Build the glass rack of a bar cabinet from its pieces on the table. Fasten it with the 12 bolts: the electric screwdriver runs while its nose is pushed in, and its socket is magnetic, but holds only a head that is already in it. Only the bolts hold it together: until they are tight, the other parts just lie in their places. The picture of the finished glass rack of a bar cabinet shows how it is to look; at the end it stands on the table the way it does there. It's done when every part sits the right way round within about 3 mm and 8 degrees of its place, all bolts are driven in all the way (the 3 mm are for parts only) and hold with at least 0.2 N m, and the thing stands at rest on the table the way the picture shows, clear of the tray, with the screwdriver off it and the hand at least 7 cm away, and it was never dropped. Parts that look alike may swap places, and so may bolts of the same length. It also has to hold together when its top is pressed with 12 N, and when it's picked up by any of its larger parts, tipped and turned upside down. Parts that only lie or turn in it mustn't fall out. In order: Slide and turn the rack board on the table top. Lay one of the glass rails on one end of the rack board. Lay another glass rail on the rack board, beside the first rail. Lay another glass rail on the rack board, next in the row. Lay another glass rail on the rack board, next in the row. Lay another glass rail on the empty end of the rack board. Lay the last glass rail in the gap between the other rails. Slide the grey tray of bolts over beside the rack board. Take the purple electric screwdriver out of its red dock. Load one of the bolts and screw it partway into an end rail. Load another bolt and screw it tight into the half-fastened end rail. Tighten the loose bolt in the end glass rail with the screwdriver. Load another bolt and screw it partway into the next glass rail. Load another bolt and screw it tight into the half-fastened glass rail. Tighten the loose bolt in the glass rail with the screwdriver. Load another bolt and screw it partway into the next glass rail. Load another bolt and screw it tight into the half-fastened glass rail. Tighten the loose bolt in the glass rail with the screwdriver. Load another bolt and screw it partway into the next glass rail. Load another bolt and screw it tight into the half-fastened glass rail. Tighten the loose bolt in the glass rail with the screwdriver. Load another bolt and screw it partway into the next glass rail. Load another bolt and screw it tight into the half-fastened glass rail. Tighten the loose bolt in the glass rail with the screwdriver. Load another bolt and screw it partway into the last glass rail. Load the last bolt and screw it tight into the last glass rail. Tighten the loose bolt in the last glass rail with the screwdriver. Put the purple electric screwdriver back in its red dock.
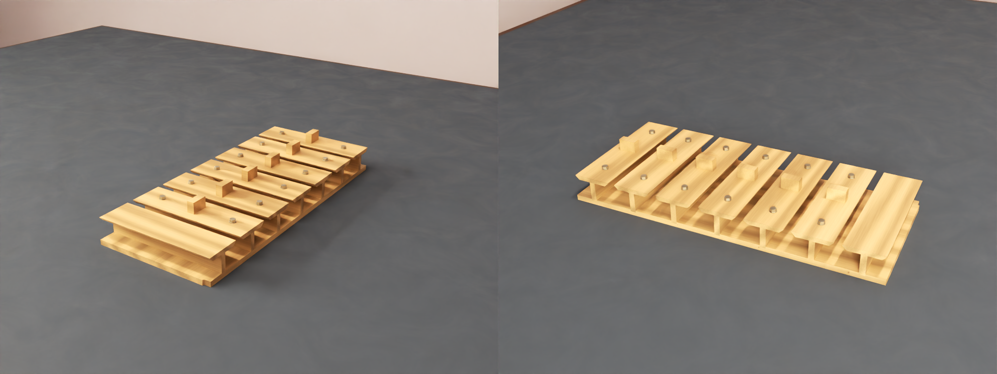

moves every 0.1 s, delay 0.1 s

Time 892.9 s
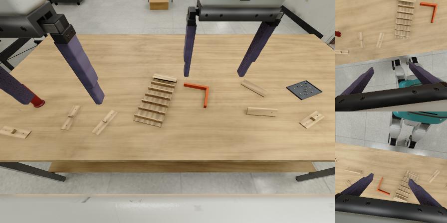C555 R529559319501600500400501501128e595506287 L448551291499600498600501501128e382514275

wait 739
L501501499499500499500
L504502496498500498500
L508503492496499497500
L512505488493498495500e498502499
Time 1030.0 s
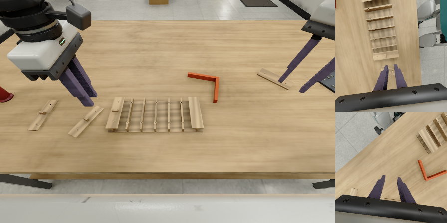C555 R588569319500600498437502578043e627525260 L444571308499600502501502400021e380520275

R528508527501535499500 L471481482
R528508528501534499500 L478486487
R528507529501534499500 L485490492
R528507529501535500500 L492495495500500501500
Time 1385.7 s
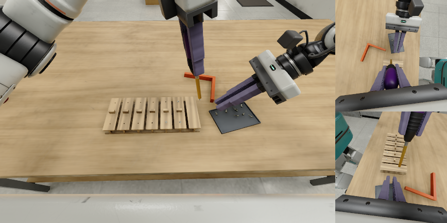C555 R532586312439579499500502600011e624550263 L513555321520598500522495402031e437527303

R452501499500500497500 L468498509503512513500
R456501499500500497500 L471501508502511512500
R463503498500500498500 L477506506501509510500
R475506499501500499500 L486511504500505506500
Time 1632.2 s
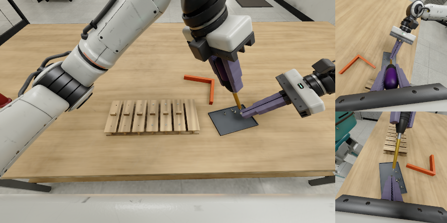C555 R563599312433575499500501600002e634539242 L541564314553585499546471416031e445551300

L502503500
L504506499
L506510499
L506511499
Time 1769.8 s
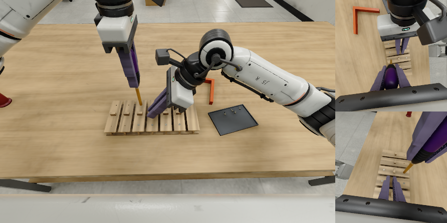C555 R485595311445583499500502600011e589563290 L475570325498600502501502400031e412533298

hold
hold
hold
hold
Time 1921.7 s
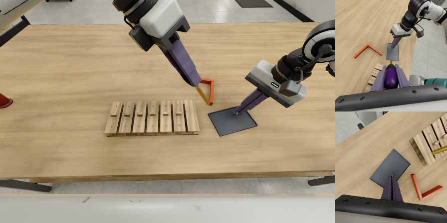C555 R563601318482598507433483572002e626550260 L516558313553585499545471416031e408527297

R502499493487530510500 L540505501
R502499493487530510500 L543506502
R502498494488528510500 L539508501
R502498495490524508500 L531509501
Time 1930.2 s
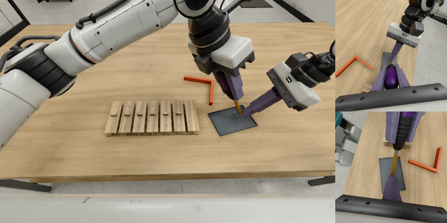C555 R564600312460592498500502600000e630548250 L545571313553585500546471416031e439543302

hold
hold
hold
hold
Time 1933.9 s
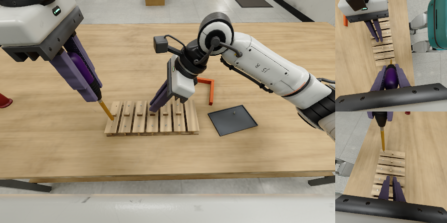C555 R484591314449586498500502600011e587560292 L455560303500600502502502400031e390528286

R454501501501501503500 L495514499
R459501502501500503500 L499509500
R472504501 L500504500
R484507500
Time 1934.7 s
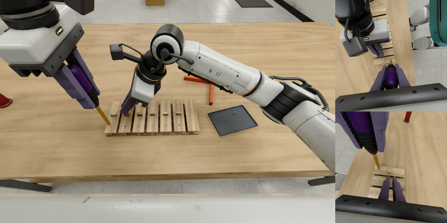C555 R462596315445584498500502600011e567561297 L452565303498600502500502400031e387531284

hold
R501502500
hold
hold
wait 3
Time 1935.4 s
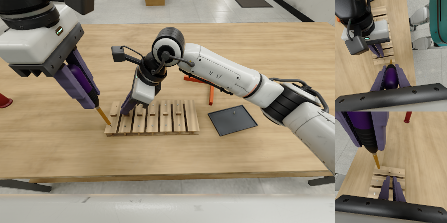C555 R462596315444583498500502600011e568562296 L453565303499600502501502400031e387531284

hold
hold
hold
hold
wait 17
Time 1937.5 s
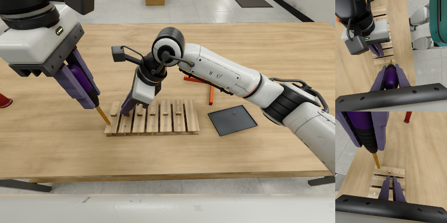C555 R462596315444583498500502600011e568562296 L452565303499600502501502400031e387531284

hold
hold
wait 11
L501501500
L501502500
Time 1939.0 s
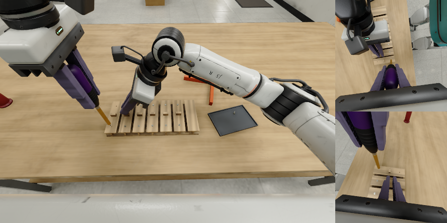C555 R462596315444583498500502600011e568562296 L453565303499600502501502400031e387531284

L500503500
L500502500
L500502500
L500502500
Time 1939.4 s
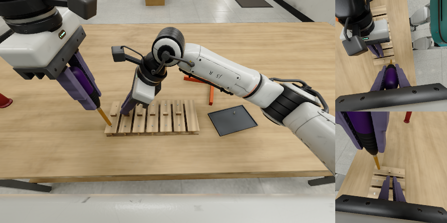C555 R462596315444583498500502600011e568562296 L453567303499600502501502400031e387531284

L500502500
L500502500
hold
hold
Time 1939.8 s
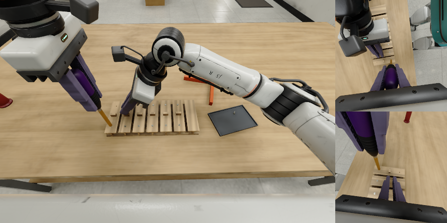C555 R462596315444583498500502600011e568562296 L453568303498600502500502400031e387532284

hold
hold
Le502505502
hold
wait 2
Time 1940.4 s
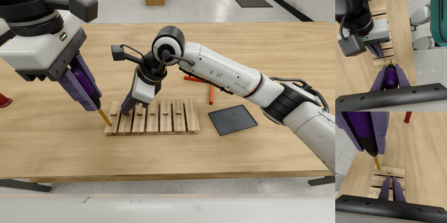C555 R462595315444583498500502600011e568562296 L453567303499600502501502400031e387533284

hold
hold
L500500500
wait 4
L500501501
L500502501
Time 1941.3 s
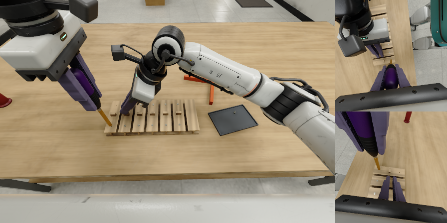C555 R462595315444583498500502600011e568562296 L453568303499600502500502400031e387533284

L500503500
L500503500
L500504500
L500505500
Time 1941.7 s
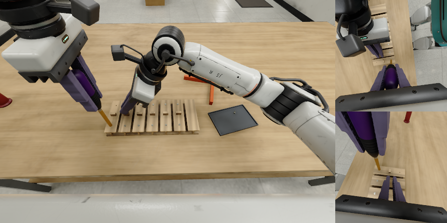C555 R462595315444583498500502600011e568562296 L453569303498600501501502400031e387533284

hold
L500504500
hold
hold
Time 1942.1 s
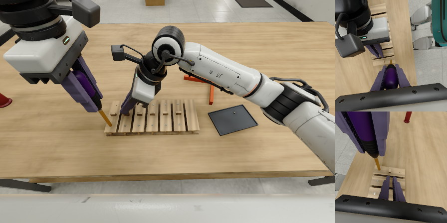C555 R462595315444583498500502600011e568562297 L453569303498600502501502400031e387534284

hold
hold
hold
hold
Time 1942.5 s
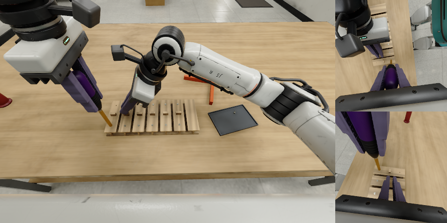C555 R462595315444583498500502600011e568562296 L453569303498600502501502400031e387534284

hold
hold
hold
hold
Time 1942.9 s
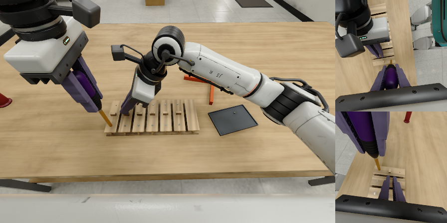C555 R462595315444583498500502600011e568562296 L453569303498600502501502400031e387534284

hold
hold
L500501500
L500499500
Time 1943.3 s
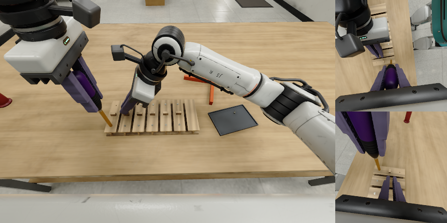C555 R462595315444583498500502600011e568562296 L453569303498600502501502400031e387534284

hold
hold
hold
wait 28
L500499500
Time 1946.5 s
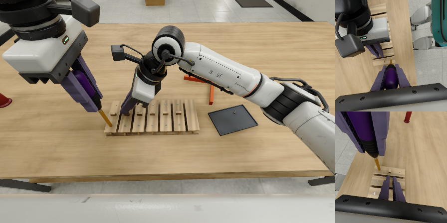C555 R462595315444583498500502600011e568562296 L453569303498600502501502400031e387534284

L500498500
L500495501e499492499
L500493501
L500492500e498489498
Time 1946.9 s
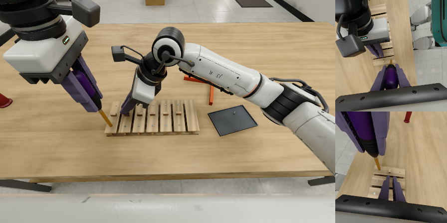C555 R462597315445583498500502600011e568563296 L453569303499600502500502400031e387534284

R501501500 L501495500
R502498500 Le499493499
R504493500501500499500
R511490500502498497500 L500496499
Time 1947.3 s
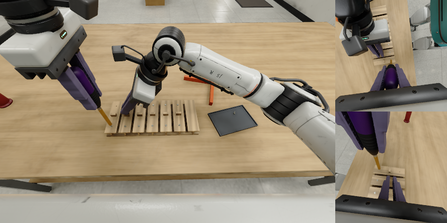C555 R462596315445583498500502600011e568562296 L453567303499600501501501400031e387530283

R522490500502495494500 L500493499e499492498
R534493502503492491500e515484503 L506489501500499499500e501485499
R544497503505490488500 L513486502499497497500e504483501
R550500503506489487500 L525486504498493493500e507480503
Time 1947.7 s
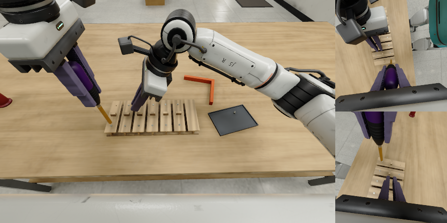C555 R477591316456590498489496599011e574555298 L456562303501600501503501400031e387523283

R554504502506489486500 L535489505497490490500e509484505
R555503503506488485500 L544492507497489488500
R554503503506488485500 L550496508496487486500
R553502504506489485500 L554498510496486485500e517504513
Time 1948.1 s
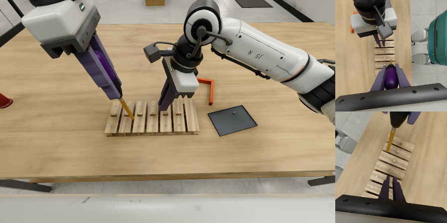C555 R501593317476597502471491595011e585549296 L474560306518598497519493402031e394520288

R554503504505489485500 L555498511496486484500
R554503505505488485500 L555497511496486484500
R554503505506488485503e525481490 L554497510496486485500
R554502505506488485500 L549496509497487486500
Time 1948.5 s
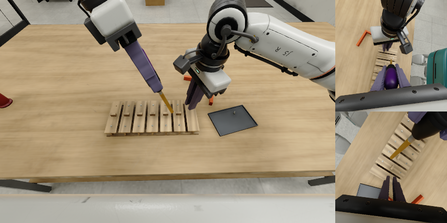C555 R522594319494600507455491589011e593545293 L495559310537593496535482408031e400522292

R553502504506489485500e525485486 L542497508497488487500
R553503503506489485500 L531497507498491490500
R554503504506489486496 L520498504499495494500
R551502504505490487500 L511499502499497497500
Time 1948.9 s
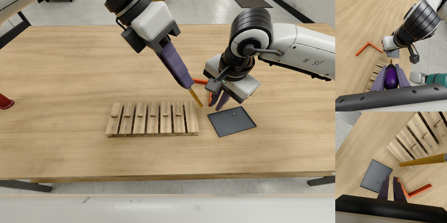C555 R546597321514598517438495579014e605541287 L511560313552586499545472415031e406526295

R543500504505491488500
R531500503504493491505
R520499502502496494500
R511499501501498497500
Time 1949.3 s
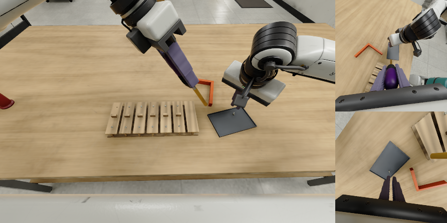C555 R563596323526593526428500570009e615539278 L513559314553585500546471416031e407527296

hold
hold
hold
hold
hold
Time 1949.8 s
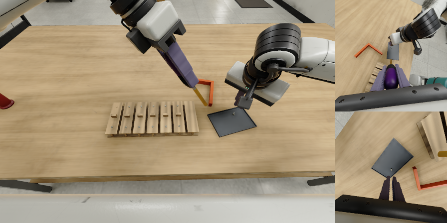C555 R564596323527593527428501569009e615539277 L513559313553585500546471416031e407527296

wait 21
R500501500500499500500
R500503500500497500500
R500505500500494500500
R500509500500490499500
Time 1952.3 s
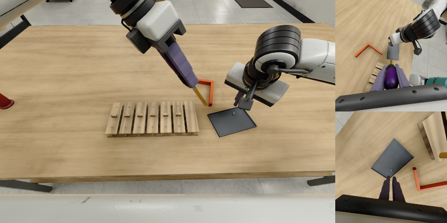C555 R564597323526593527426501567009e616539277 L513559313553585500546471416031e407527296

R500513500500487499500
R500515500500487500500
R500514500500490501500
R500512500500494500500
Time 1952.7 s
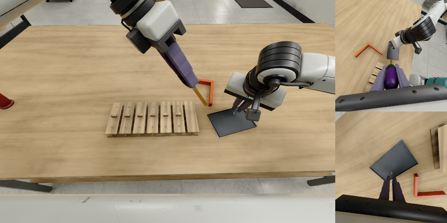C555 R564604324520593532414501552009e619541272 L513559313553585500546471416031e407527296

R500510500500497500500
R499507500
R500504500
R500502500
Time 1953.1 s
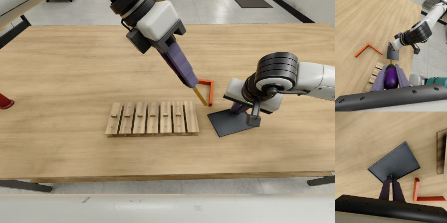C555 R564607324519593532413501549009e620542272 L513559313553585500546471416031e407527296

R500501500500500500496
hold
hold
hold
R500501500500500500497
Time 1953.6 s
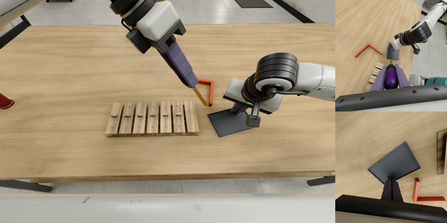C555 R564607324519593533413501549002e620542272 L513559313553585500546471416031e407527296

hold
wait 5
Re499515498
hold
hold
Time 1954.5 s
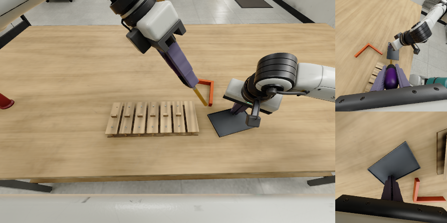C555 R564607324519593533413501549002e620545271 L513559313553585500546471416031e407527296

hold
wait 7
R501498500
R501496500499501501500
R501492499498505503500
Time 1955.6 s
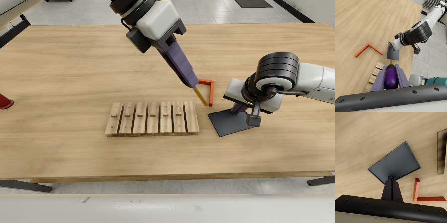C555 R564606324519593532413501549002e619546271 L513559313553585500546471416031e407527296

R501491496496509506500
R501492494494515511500
R501495493492519514500 L501499500
R501497491490523516500 L506500500
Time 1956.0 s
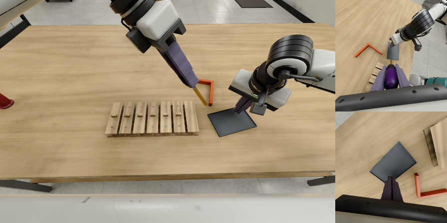C555 R565603322512597523423495564002e621544270 L513559313553585500546471416031e407527296

R501498490489525518500 L514501500
R501499490489526519500 L526502500
R500499490489526519500 L535503501
R500498491489526519500 L542505501
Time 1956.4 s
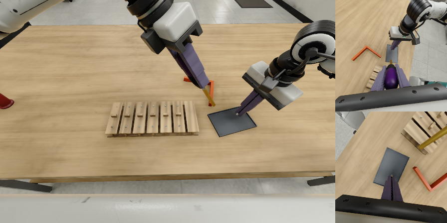C555 R565602316488599504460491591002e626544261 L524560314553585499546471416031e416526299

R501497492490525518500 L543506501501500499500
R501497494491522516500 L537509500e530498505
R500498495493518513500e508496482 L526510499
R500499497495512509500 L515508500
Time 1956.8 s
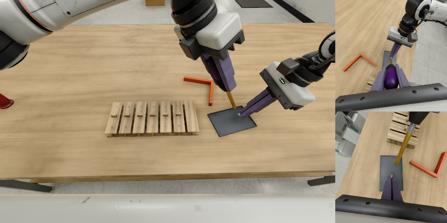C555 R564601313466594499491498600002e630543254 L538563314553585500545471416031e428525302

R500498498497507505500 L507505501
R500500499498503502500 L502503501
R500500500
R500500500500500500500
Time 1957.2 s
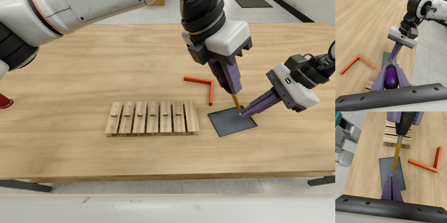C555 R564600312460592499500502600002e632542250 L541565314554584500545471416031e431526302

hold
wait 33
L501500500
L502503499
L504507499
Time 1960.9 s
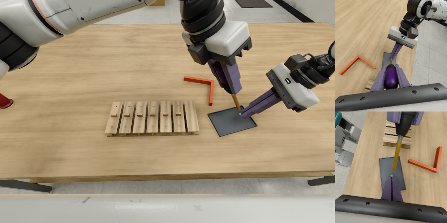C555 R564600312460592499500502600002e632542250 L542566314553584500545471416031e431526302

L505509499
L506509499
L506508499
R500499500 L504506500
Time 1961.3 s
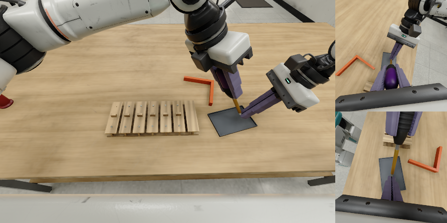C555 R564600312460592499500502600002e632542250 L544570313553585500545471416031e433528302

L502504500
L501502500504505500500
L501500500509514500500
L500500500513519500500
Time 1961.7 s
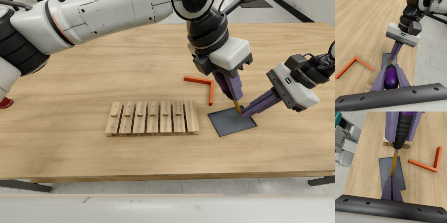C555 R564600312460592499501502600002e632542250 L545572313554584500540475412031e434529303

L500500500514520500500
L500500500514521500500
L500499500514521500500
L500499500514520500500
